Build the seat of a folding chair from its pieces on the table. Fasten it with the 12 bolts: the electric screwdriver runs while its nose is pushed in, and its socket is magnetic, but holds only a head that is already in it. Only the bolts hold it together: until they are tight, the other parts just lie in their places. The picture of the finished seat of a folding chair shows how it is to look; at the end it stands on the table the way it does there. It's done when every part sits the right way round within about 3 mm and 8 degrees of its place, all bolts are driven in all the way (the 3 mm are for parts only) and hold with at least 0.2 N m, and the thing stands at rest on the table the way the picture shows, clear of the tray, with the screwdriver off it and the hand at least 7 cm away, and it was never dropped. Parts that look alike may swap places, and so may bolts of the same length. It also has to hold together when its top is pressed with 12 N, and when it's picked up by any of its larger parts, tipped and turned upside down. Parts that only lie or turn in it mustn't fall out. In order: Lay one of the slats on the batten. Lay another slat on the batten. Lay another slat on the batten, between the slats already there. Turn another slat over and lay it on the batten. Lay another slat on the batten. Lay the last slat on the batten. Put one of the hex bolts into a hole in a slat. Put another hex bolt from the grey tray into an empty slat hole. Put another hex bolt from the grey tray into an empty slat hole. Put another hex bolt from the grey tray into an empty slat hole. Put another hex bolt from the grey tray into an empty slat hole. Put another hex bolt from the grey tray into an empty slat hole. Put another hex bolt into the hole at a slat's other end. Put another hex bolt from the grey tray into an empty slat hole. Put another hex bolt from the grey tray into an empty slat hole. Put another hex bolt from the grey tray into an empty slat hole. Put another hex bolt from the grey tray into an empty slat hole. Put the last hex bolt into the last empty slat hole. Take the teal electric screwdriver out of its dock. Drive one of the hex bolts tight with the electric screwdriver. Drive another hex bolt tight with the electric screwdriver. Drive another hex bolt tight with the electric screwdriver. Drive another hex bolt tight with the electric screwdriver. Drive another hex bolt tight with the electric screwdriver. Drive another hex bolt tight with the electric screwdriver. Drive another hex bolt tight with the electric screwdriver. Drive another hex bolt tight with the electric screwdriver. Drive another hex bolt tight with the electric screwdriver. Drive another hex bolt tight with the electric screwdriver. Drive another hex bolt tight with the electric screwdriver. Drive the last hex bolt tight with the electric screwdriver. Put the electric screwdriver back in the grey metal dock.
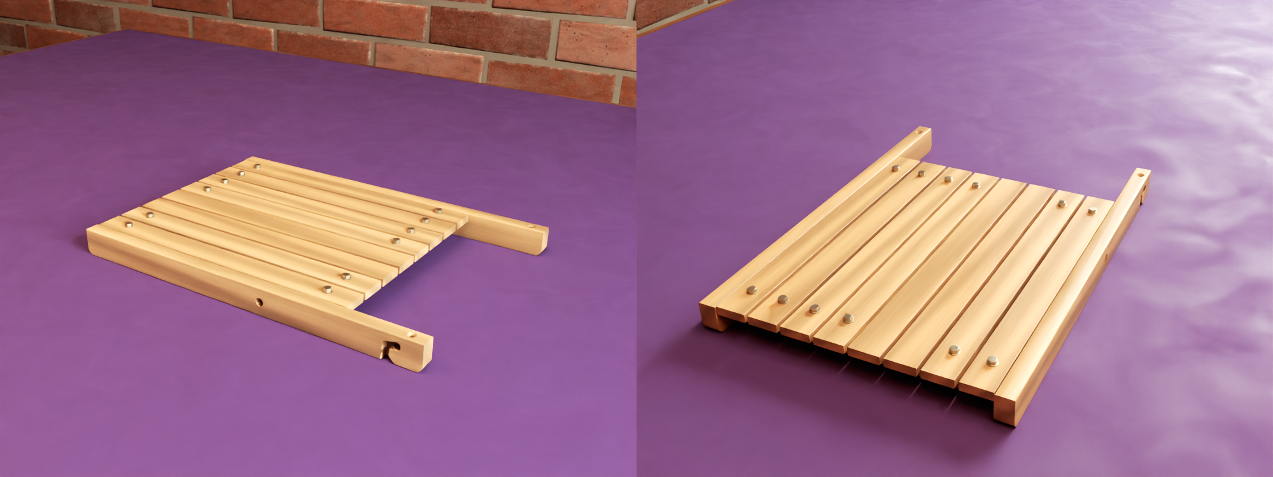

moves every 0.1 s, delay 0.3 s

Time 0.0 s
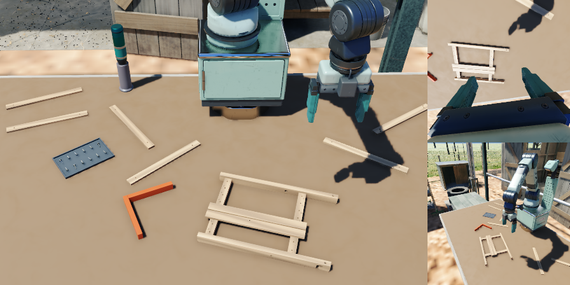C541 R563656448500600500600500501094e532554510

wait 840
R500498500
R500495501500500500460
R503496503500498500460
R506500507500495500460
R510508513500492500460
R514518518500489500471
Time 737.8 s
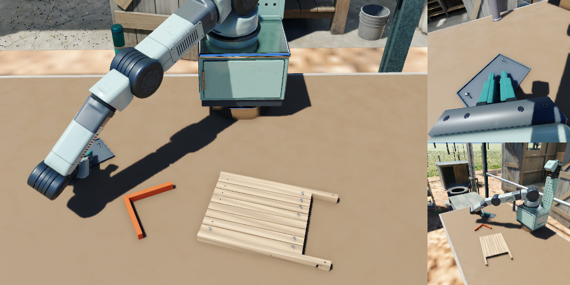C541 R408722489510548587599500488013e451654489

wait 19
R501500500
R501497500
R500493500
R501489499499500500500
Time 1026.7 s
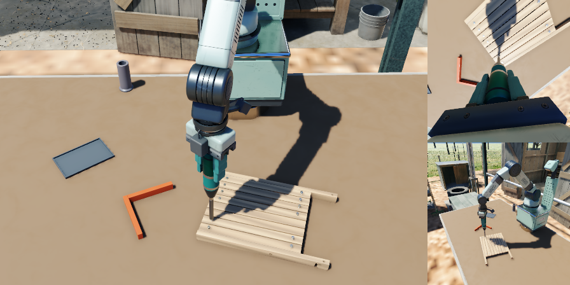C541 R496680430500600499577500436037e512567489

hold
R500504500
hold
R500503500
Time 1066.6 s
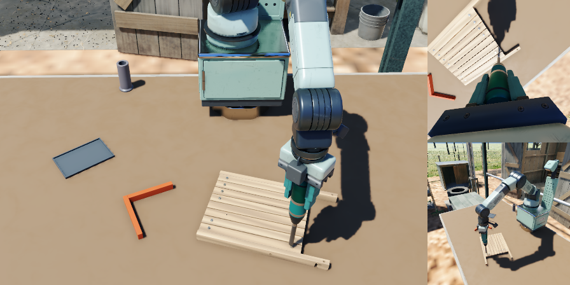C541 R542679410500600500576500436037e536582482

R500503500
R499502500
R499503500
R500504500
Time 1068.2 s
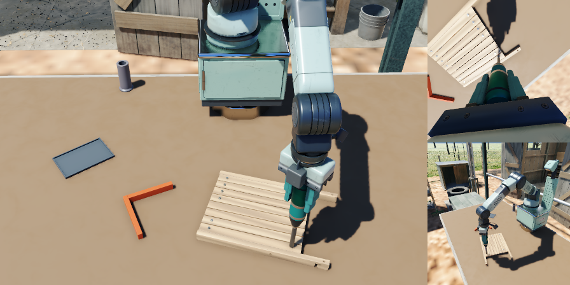C541 R542681410500600500577500436037e536583481

hold
hold
hold
hold
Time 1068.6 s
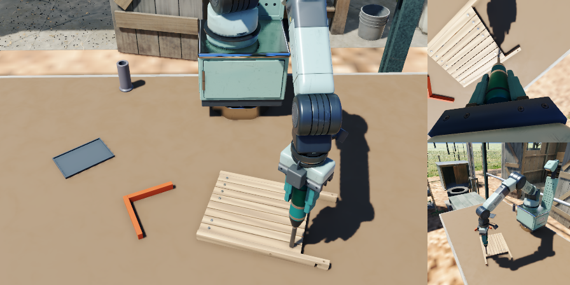C541 R542682410500600500577500436037e536583481

R500504501
hold
R500504501
hold
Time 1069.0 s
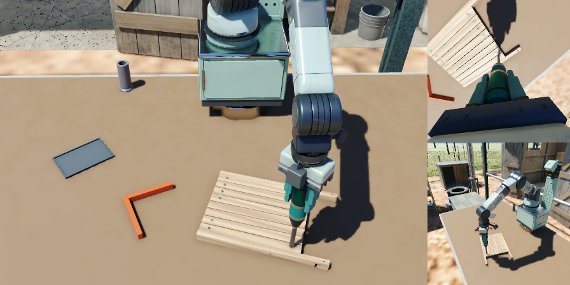C541 R542682410500600500577500436037e536583481

hold
R499504500
hold
hold
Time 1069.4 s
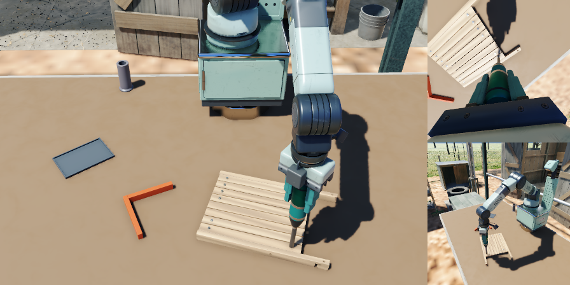C541 R542682410500600500577500436037e536583481

R500504501
R500505501
hold
hold
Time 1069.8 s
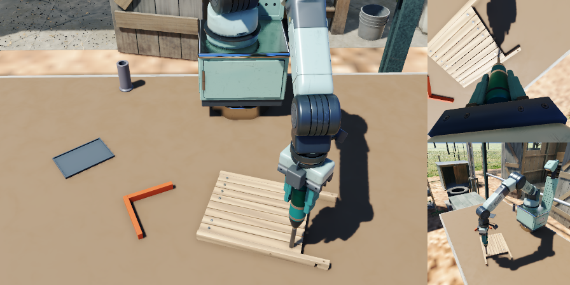C541 R542682410500600500577500436037e536583481

hold
R500505501
hold
R500505500
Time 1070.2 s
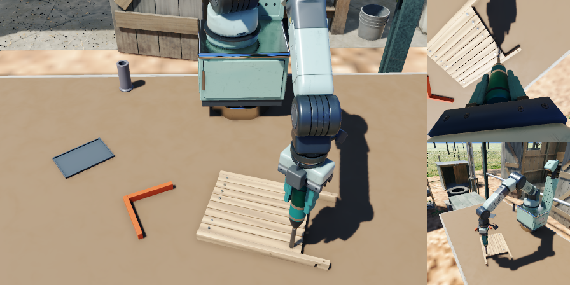C541 R542682410500600500577500436037e536583481

hold
hold
hold
R499505501
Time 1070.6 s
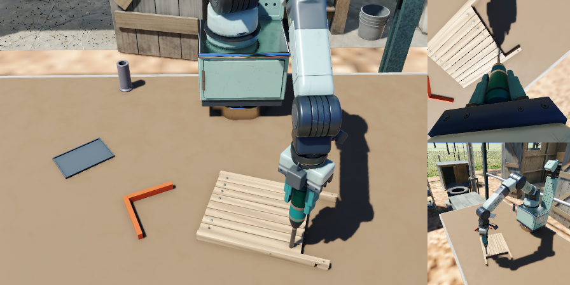C541 R542683410500600500577500436037e536584481

hold
hold
R500505501
hold
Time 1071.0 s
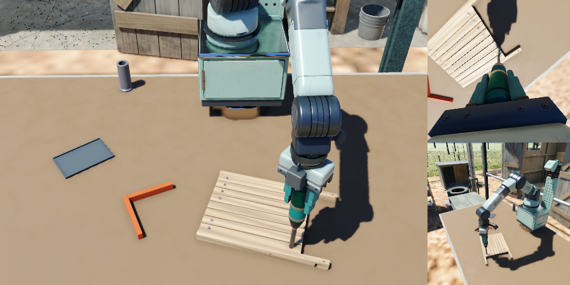C541 R542683410500600500577500436037e536584481

hold
hold
hold
hold
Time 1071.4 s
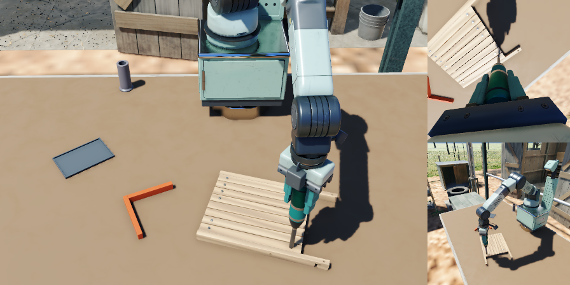C541 R542683410500600500577500436037e536584481

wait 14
R502502501500500501500
R505499502499500503500
R510500504498500507500
R515501505498500511500
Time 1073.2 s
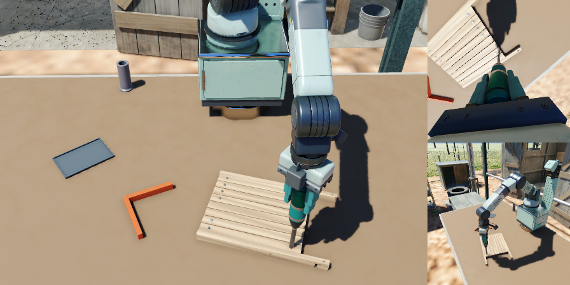C541 R542683410500600500577500436037e536584481

R519503506498500514500
R521505507498500515500
R522507506497500516500
R522508506498500516500
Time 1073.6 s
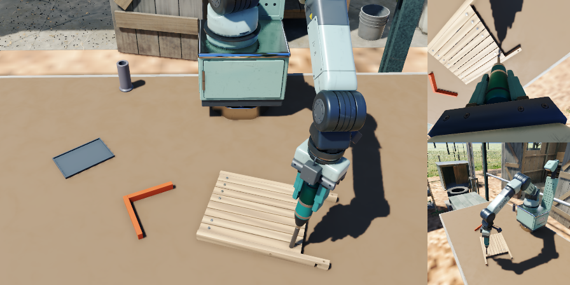C541 R547682412486599496576508436037e544584484

R519508505498500513500
R515507504499501510500
R510504502500501506500
R506501501500500503500
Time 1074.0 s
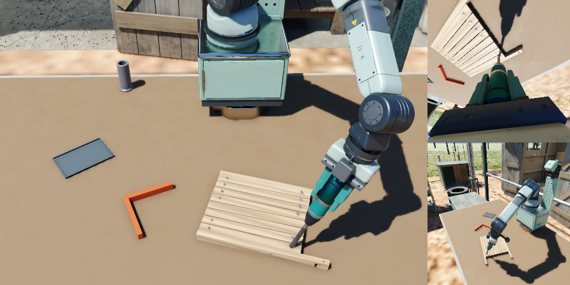C541 R557684414462592491572523435037e561592489

R502496500
R500492499501500499500
R497490498501500497500
R493491499501500494500
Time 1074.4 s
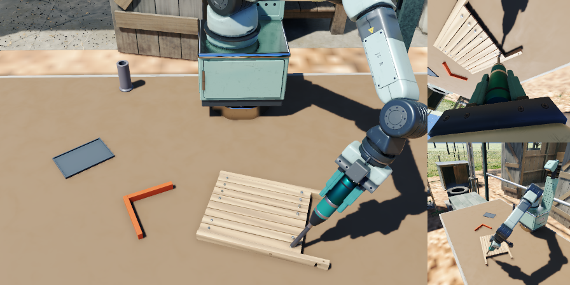C541 R560686415454588489570529434037e568598491

R487489499502500490500
R482487499503500486500
R479487499503500484500
R478489501504500484500
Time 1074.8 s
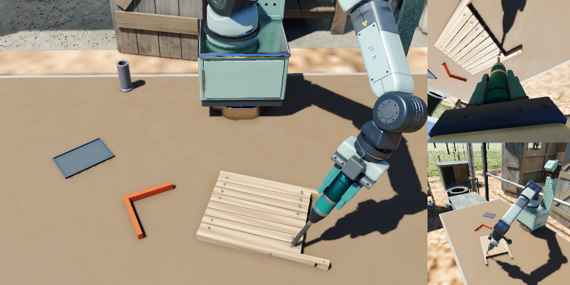C541 R558682414460591491572525435037e565594491

R478493502504500484500
R479496502503500484500
R484498502502500488500
R490499502502500492500
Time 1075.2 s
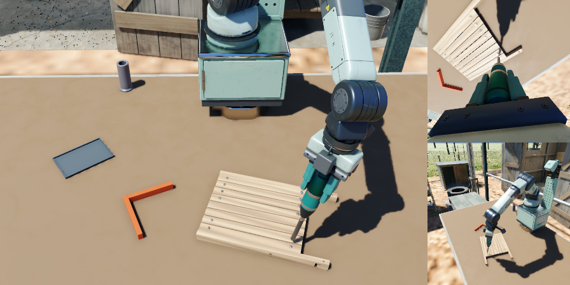C541 R549678414483599496576510436037e550583488

hold
hold
hold
hold
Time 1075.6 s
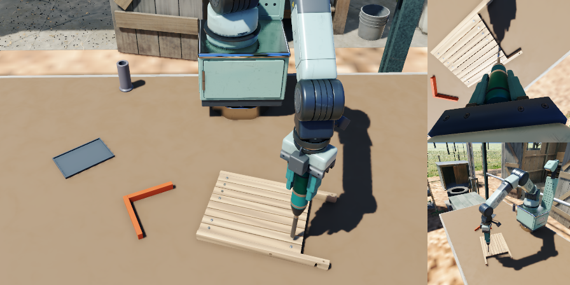C541 R543678415500600500577500436037e537578485

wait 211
R500499501
R500500501
R501501502
R502502503
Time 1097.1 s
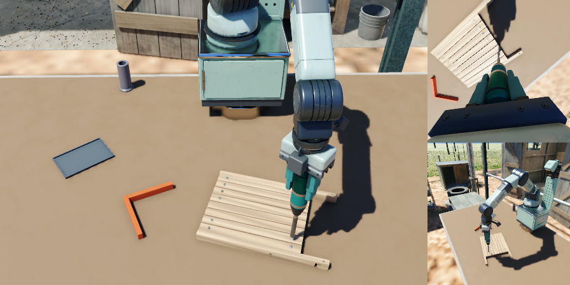C541 R543678415500600500577500436037e537578485

R502502502
R501502501
R501503501
R501503500
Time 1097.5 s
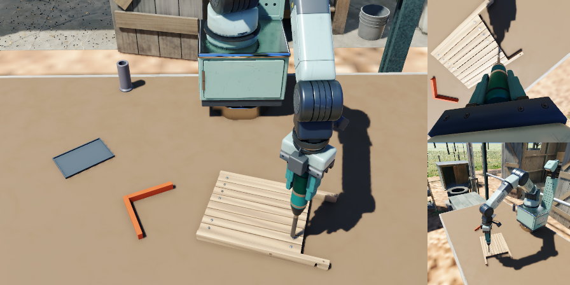C541 R543679416500600500577500436037e537578485

R500502500
R500503500
R500504500
R500504500
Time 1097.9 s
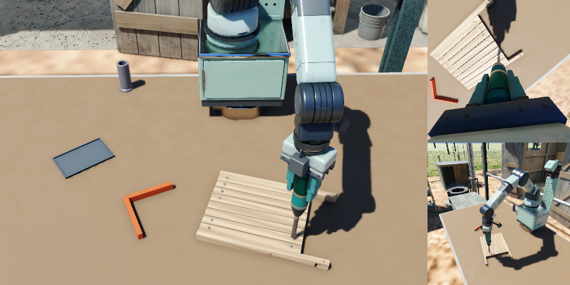C541 R544680416500600500577500436037e538578485

R500504500
R500504500
hold
R500504501
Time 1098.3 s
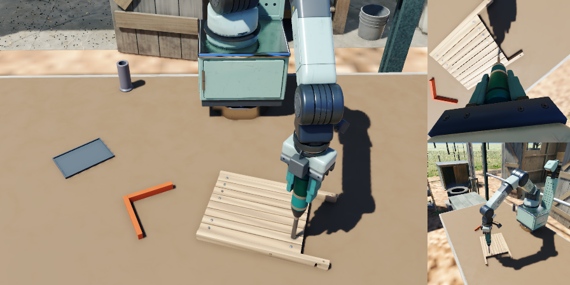C541 R544681416500600500577500436037e538579485

R500504500
R500504500
hold
R500504500
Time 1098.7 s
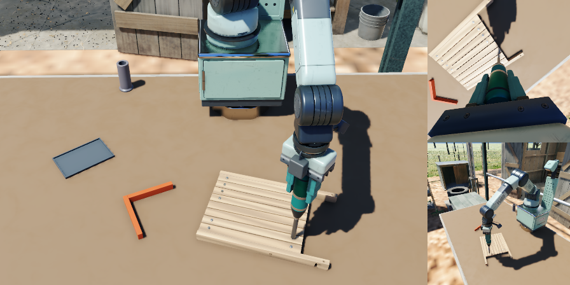C541 R544681416500600500577500436037e538579485

R500504500
hold
hold
R500504500
